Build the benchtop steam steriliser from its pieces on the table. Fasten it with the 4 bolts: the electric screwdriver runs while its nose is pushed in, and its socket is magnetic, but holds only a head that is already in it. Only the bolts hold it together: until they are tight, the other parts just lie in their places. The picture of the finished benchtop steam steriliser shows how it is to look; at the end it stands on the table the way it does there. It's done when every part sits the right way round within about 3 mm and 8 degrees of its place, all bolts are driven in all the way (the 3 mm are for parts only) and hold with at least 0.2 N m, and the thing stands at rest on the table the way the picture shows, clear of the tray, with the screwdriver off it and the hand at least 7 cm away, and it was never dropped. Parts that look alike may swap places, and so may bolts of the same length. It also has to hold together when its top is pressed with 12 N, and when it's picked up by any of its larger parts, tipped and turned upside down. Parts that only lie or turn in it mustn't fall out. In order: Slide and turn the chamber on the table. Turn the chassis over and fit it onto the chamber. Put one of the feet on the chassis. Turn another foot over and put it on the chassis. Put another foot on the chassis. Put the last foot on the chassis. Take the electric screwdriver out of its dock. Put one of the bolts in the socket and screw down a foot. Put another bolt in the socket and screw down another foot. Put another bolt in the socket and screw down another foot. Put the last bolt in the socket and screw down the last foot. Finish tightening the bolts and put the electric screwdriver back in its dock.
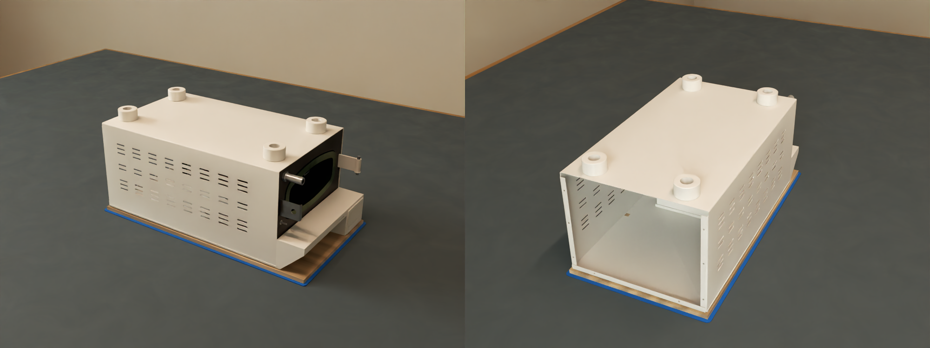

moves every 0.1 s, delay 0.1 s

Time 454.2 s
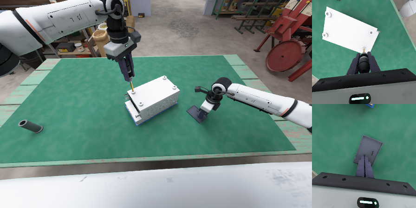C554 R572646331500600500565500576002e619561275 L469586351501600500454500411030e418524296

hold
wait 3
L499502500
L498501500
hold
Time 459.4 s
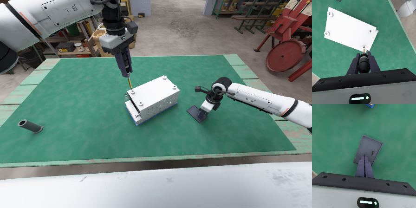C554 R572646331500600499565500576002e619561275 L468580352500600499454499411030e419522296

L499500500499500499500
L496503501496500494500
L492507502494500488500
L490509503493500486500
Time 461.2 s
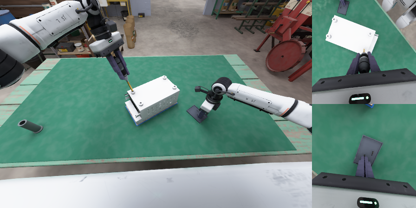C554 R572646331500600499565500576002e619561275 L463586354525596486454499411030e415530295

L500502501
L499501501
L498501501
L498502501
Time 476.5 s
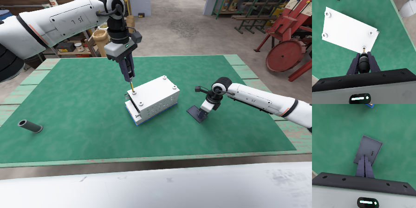C554 R572646331500600499565500576002e619561275 L470585350500600501454500411030e418526296

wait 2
L500500500
L499500501
L498501502
L498501502
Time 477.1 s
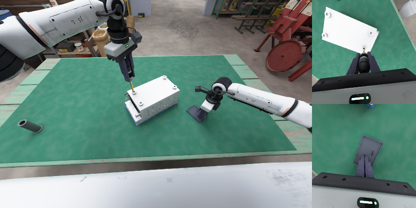C554 R572646331500600500565500576002e619561275 L470585350500600500454500411030e418526296

hold
hold
hold
hold
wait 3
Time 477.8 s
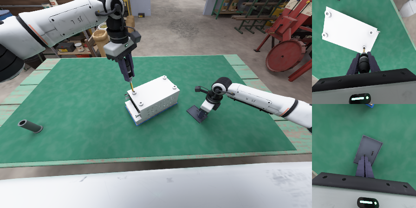C554 R572646331500600500565500576002e619561275 L469585351500600500454500411030e418526296

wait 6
L499500500
L500497500
L500494500
L500492501
L501491501
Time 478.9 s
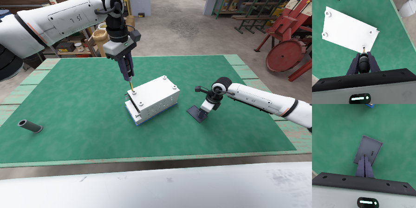C554 R572646331500600499565500576002e619561275 L469584351500600500454500411030e418525296

L501488500
L501488499
L501492497
L502497496499500500500
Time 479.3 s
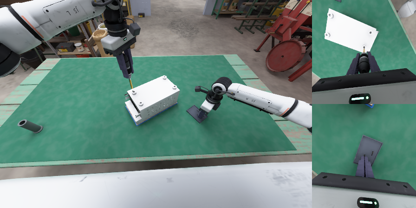C554 R572646331500600500565500576002e619561275 L470580350500600500454500411030e419523296

hold
hold
hold
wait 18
L500499500500500499500
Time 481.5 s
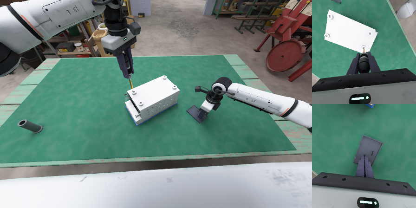C554 R572646331500600500565500576002e619561275 L470580350500600499454499411030e419523296

L496502502498500495500
L491506505495500490500
L489508506493500487500
L490508505493500487500
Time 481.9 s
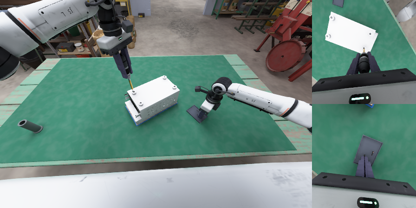C554 R572646331500600499565500576002e620561275 L467582351513599493454500411030e416527295

L493507504495500489500
L496507503497500492500
L498505501498500496500
hold
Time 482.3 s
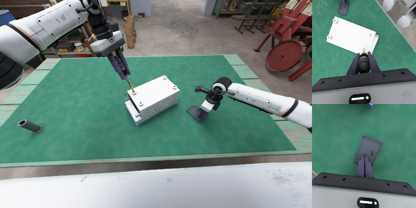C554 R572646331500600499565500576002e620561275 L465585353526596487454500411030e414531295

hold
hold
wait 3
L500500500
L500501500
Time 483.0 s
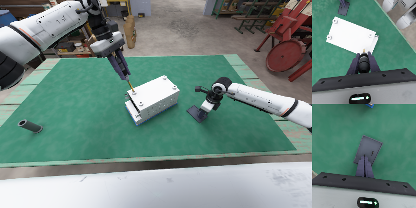C554 R572646331500600500565500576002e619561275 L465585353526596487454500411030e414531295

L500501500
L500501500
L500501501
L500502501
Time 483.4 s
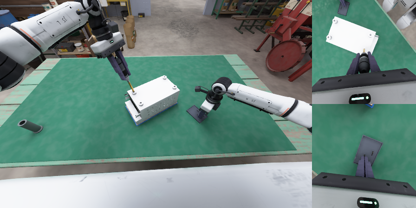C554 R572646331500600500565500576002e619561275 L465586353526596487454500411030e414531295

L499502501
hold
L499502501
L498502501
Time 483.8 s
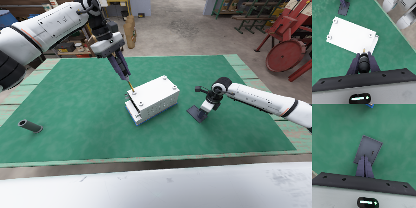C554 R572646331500600500565500576002e619561275 L464586353526596486454500411030e415532295

hold
L500502500501500503500
L501502499502500505500
L502502498502500505500
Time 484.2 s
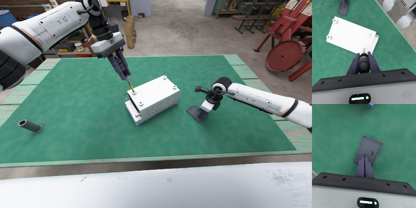C554 R572646331500600500565500576002e619561276 L465586353523597488454500411030e415531296

L502502498502500505500
L502502498502500505500
L502502498502500505500
L499500501499500499500
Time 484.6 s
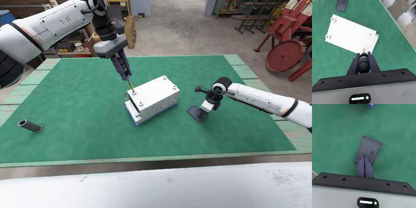C554 R572646331500600500565500576002e619561276 L466585352518598491454500411030e415530296

hold
hold
hold
L500500500
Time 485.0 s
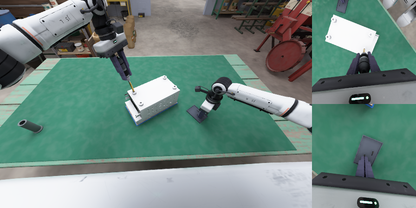C554 R572646331500600500565500576002e619561275 L466585353520597489454500411030e415530296

hold
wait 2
L501500500501500501500
L502500499502500502500
L503500498502500504500
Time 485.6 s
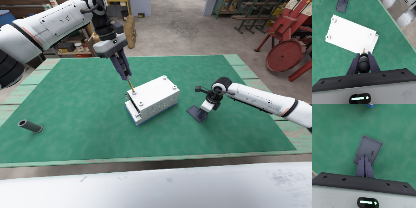C554 R572646331500600500565500576002e619561275 L466585352519598490454500411030e415530295

L504500498502500504500
L504500498502500504500
L504500497502500504500
L504500497502500504500
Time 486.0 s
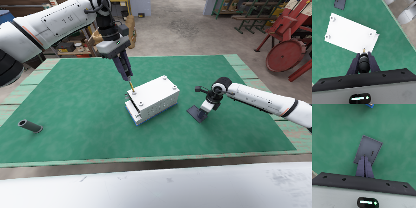C554 R572646331500600500565500576002e619561275 L468585352513599493454500411030e416529296

L504500498502500504500
L504500499502500504500
L504500498502500504500
L504500498502500504500
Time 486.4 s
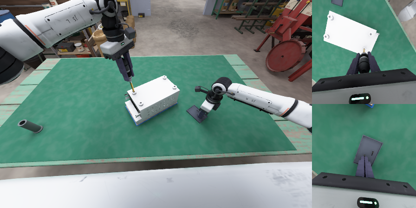C554 R572646331500600500565500576002e619561275 L469585351506600497454500411030e417527296

L503499498502500504500
L503499498
L501499499501500501500
hold
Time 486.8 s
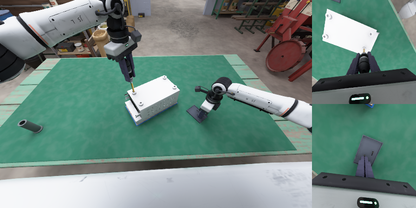C554 R572646331500600499565500576002e619561275 L471585350501600499454500411030e418527296

hold
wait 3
L499499501
L497500503
L495501504
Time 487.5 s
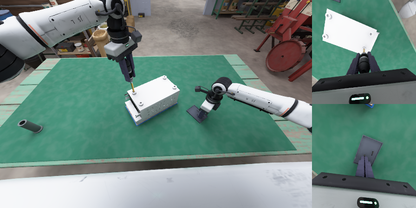C554 R572646331500600500565500576002e619561275 L470585350501600500454500411030e418526296

L496502503
hold
hold
L500502500
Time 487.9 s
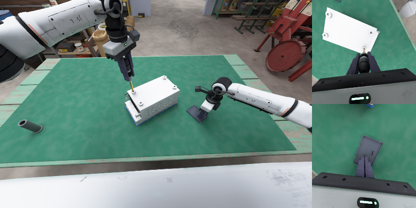C554 R572646331500600500565500576002e619561275 L469585351502600499454500411030e418527296

L500501500
hold
hold
hold
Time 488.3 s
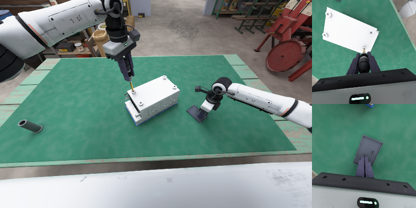C554 R572646331500600500565500576002e619561275 L469585351501600500454500411030e418526296

hold
hold
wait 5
L499499500
L499496500
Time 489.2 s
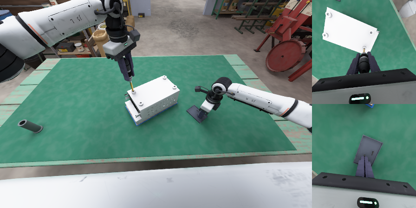C554 R572646331500600500565500576002e619561275 L469585351501600500454500411030e418526296

L500494500
L500493500
L500493500
L500492500
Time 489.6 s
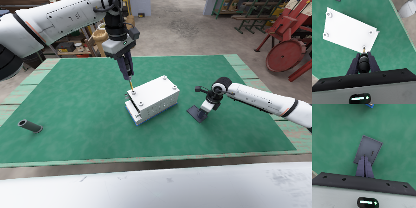C554 R572646331500600500565500576002e619561275 L469583351501600500454500411030e418525296

L501489500
L501487500
L502493499
L503502498499500500500
